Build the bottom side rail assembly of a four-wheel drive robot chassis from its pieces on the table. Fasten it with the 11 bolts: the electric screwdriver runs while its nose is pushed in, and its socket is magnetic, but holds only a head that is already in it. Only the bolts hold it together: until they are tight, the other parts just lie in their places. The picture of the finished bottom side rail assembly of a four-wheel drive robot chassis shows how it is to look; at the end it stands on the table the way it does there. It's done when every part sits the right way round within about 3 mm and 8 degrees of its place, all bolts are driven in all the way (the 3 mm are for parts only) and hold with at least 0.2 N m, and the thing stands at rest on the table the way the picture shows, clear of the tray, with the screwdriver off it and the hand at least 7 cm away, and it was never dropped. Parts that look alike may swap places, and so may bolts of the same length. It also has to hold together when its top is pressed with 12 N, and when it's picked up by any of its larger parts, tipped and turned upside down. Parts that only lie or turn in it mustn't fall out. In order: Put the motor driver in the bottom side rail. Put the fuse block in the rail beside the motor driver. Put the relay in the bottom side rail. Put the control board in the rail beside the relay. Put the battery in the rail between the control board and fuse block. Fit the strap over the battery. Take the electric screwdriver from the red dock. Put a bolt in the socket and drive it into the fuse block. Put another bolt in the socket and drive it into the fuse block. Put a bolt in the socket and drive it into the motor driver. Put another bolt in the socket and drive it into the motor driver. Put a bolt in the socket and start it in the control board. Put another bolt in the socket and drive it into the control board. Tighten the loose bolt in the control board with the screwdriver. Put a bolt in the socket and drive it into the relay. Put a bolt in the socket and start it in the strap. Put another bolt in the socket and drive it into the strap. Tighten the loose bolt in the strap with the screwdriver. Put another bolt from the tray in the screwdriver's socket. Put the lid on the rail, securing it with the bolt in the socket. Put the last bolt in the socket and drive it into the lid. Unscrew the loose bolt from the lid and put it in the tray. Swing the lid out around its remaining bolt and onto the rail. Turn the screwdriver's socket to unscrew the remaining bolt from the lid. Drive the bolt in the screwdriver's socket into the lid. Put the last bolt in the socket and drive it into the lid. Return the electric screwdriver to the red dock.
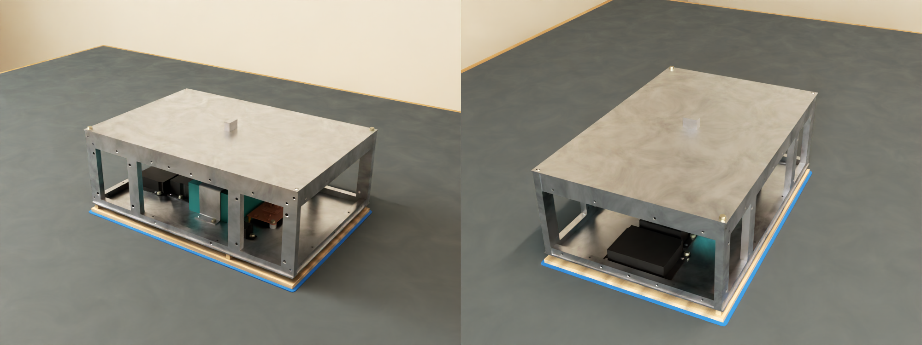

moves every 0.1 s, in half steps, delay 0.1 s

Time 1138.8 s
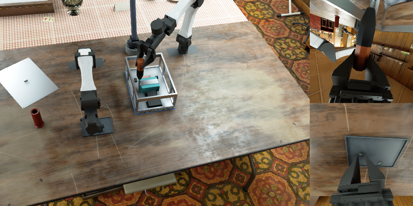C551 R448824466498600499589502545018 L507778529448531420584500445034

R497486501
R499490502500488500500
R498496499501472498500
R496498498503450499500
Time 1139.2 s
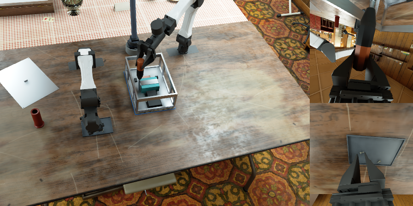C551 R448822466498600499587502549018 L507778529448531420584500445034

R498500499503428499500
R500498500501414498500
R501498498501408498500
R501498498503406499500
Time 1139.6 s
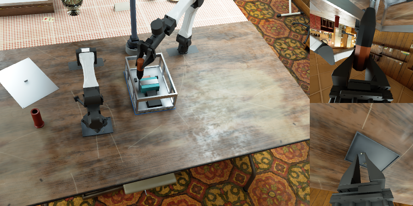C551 R448822466499600499555502584018 L507778529448531420584499445034

R502498501504406497500
R502498501504406497500
R500500500503406499500
R500500500503414499500
